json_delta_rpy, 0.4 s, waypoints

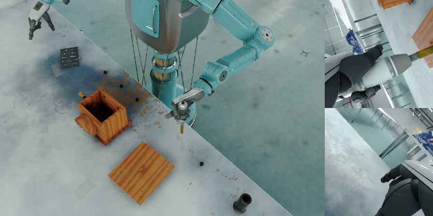R 516 -272 236, 18 3 -98, 97 17 18, 72, tips 15 -12 123, 15 105 124, 6 44 74. L 416 532 266, 65 62 -44, -71 71 -4, 0, tips 64 -96 78, 21 -30 76, 6 -30 65. Base. Camera 800 848 1042, -40 -43 -80, -74 67 1

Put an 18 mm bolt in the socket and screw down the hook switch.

{"right": {"position": {"x": -0.3, "y": 1.5, "z": 0.6}, "rotation": {"roll": -0.1, "pitch": 0.0, "yaw": 0.0}, "thumb": {"thumb_x": -0.2, "thumb_y": 0.4, "thumb_z": 0.1}, "index": {"index_x": -0.1, "index_y": 0.3, "index_z": 0.5}, "middle": {"middle_x": 0.0, "middle_y": 0.0, "middle_z": -0.1}}, "left": {"position": {"x": -0.3, "y": 1.4, "z": -0.4}, "rotation": {"roll": -0.3, "pitch": 0.2, "yaw": 0.0}, "thumb": {"thumb_x": 0.6, "thumb_y": 0.9, "thumb_z": 0.9}, "index": {"index_x": 0.2, "index_y": -0.6, "index_z": -8.3}, "middle": {"middle_x": -0.8, "middle_y": -4.8, "middle_z": -6.8}}, "base": {"forward": 0.0, "left": -35.7, "turn_left": 0.0}}
